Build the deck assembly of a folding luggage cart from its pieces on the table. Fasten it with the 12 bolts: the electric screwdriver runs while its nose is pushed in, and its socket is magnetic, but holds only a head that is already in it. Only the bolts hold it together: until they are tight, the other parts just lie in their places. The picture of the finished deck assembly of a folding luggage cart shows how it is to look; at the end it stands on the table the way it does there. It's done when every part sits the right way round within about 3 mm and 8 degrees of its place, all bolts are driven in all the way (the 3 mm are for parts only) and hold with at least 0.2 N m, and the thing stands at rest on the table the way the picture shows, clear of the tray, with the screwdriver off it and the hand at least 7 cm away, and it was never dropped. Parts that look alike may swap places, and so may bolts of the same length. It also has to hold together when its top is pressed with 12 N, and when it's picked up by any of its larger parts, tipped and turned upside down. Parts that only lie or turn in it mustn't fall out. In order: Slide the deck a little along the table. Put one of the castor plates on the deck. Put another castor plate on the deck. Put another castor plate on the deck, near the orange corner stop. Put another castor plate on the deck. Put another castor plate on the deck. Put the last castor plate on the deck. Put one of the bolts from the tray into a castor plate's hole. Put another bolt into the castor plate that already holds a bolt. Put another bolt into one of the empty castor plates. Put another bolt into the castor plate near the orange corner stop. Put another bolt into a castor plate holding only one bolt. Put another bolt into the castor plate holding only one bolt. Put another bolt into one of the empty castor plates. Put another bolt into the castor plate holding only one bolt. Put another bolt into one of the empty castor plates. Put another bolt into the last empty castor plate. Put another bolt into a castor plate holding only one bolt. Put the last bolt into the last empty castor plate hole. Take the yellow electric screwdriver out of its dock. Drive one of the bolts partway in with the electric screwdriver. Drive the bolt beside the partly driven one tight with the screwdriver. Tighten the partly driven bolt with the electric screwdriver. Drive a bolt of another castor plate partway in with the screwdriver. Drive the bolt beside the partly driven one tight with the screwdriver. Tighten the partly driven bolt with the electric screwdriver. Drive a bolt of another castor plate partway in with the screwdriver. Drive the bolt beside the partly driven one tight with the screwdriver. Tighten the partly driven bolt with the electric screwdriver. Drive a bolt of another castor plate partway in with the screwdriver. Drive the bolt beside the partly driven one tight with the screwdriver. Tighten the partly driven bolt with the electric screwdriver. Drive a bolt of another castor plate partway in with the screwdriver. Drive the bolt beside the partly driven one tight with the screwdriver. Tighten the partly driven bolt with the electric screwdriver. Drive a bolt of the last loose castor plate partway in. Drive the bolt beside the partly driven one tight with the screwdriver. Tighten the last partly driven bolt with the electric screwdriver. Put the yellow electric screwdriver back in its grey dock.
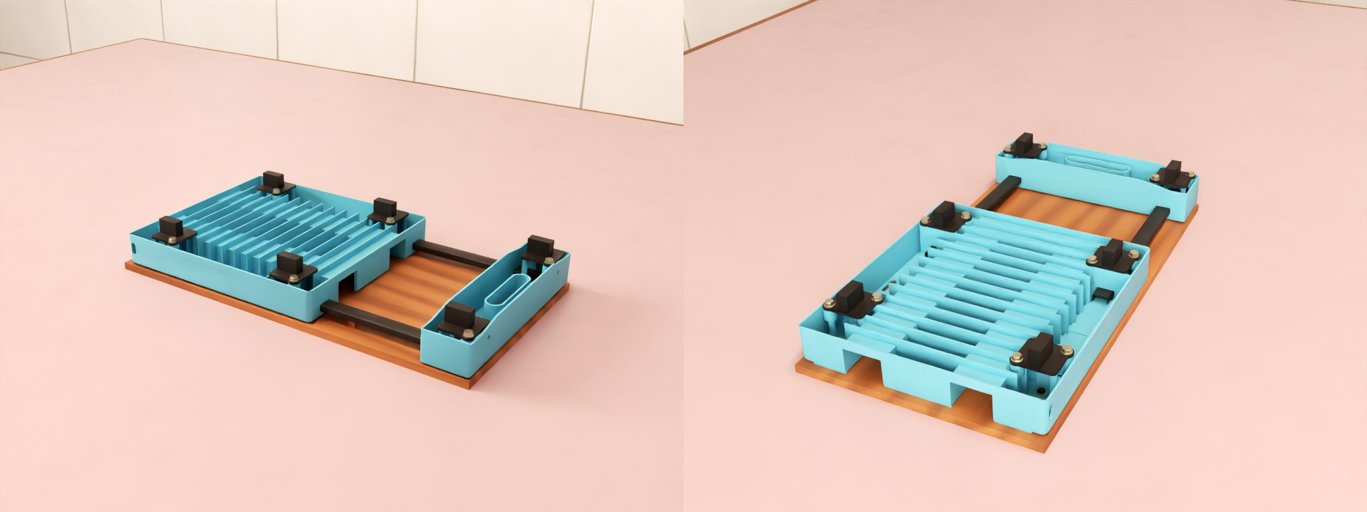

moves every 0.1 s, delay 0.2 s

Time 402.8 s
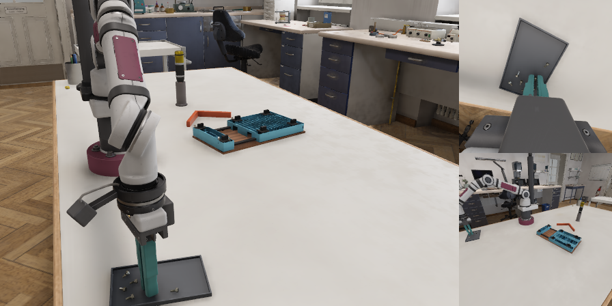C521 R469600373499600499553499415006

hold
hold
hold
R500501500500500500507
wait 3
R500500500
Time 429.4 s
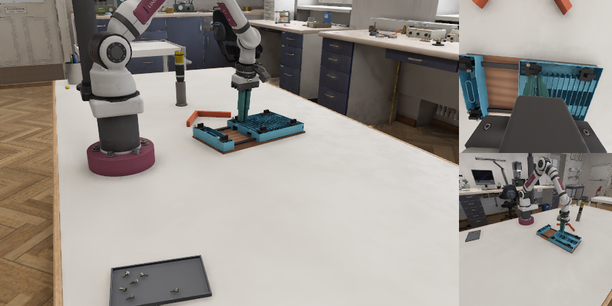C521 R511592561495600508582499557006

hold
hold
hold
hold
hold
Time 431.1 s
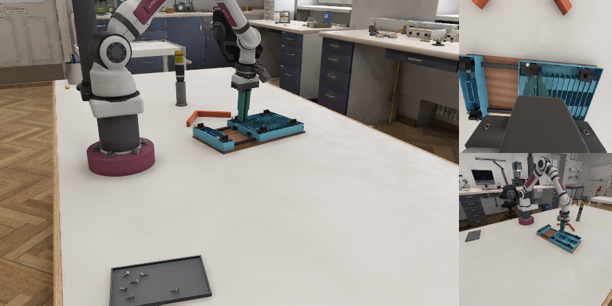C521 R510593561495600508582499557006

hold
hold
hold
hold
hold
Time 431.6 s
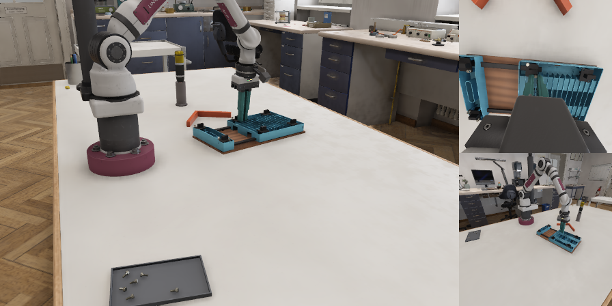C521 R510593561495600508582499557006

hold
hold
R500500501500500500504
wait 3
R500499500
R500494499
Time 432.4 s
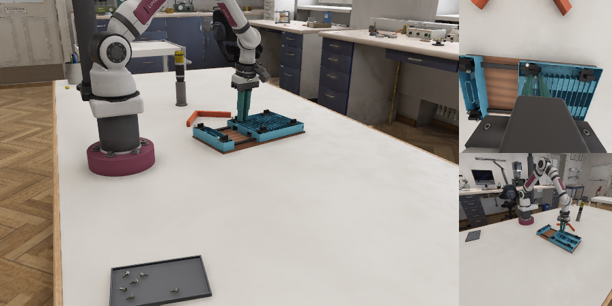C521 R510593562495600508582500557010

R501489499
R508488494500502500500
R517491487500505500504
R529496478499508500500
R538499469499511499500
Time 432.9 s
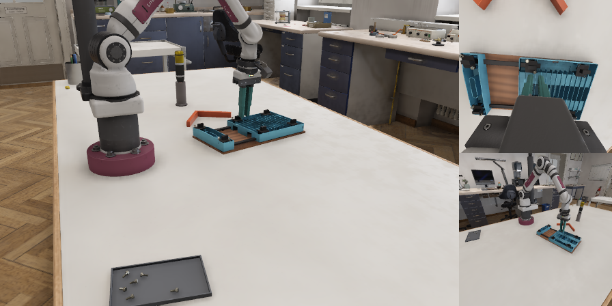C521 R513589560495600508584499555010

R541501463499513499497
R540501461499513499500
R537501458498513499500
R535501455498513499500
R532500453499512499500
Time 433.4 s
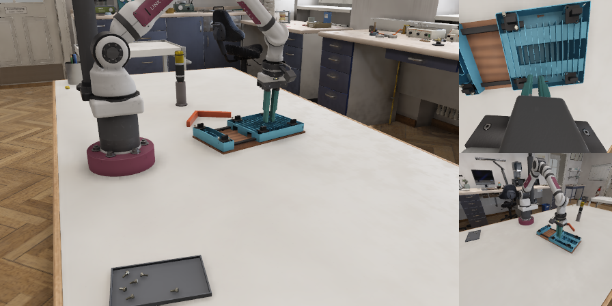C521 R532588543497600508593500537011

R530500452499512499500
R528500450498512499500
R526500449498512499505
R523500448498512499500
R520500446498512499500
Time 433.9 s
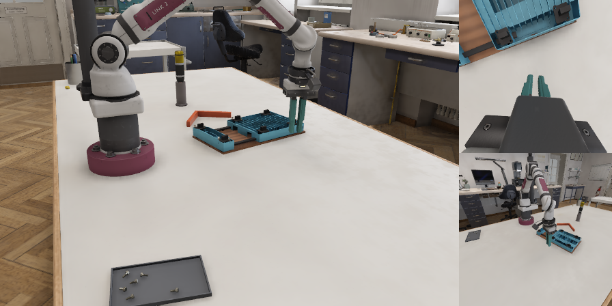C521 R547588517499600507599500515011

R516501446499512499500
R513501446499511500497
R508500444498511500500
R503500444498511500500
R499500444498512499500
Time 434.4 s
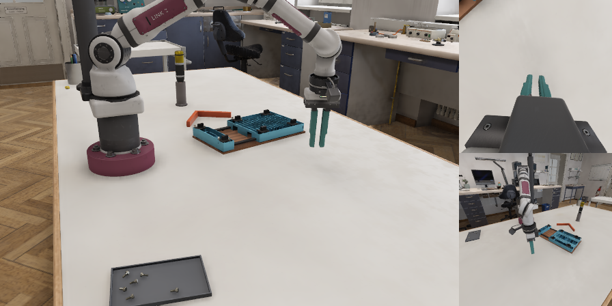C521 R556588490500600506600500494013

R495501443498512500500
R493500444498511500500
R490500443498511500500
R487501445499512500500
R484502446499512500500
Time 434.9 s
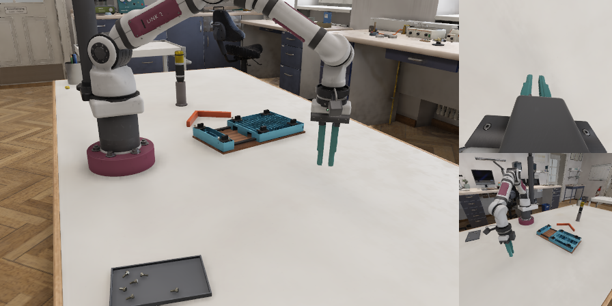C521 R554588460502600504597500474013

R481502447498511500500
R478501448498511500500
R475501449498511501500
R473502451499511501500
R469502454499511501500
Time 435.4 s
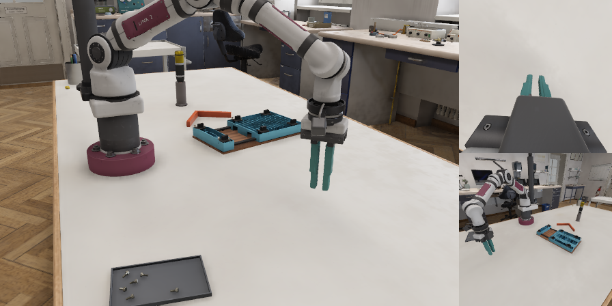C521 R544589432502600503589499455013

R464502457498511501500
R461502460498511501500
R459503462499512501500
R458502464499512501500
R456502466499511501500
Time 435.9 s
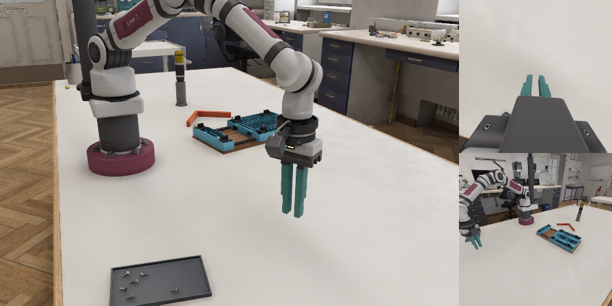C521 R526590409502600501578499438013

R454502468499511501500
R453502470499511501500
R451501472499511501500
R450502474499511502500
R449502477499512502500
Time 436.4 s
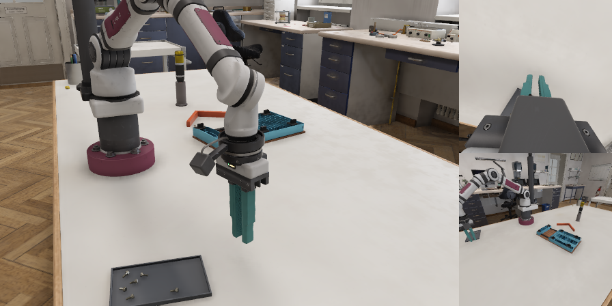C521 R502591392502600500564499423013

R449502479499512502500
R448502482499512501500
R448502484499511501500
R457504489500509502500
R470505492500507502500
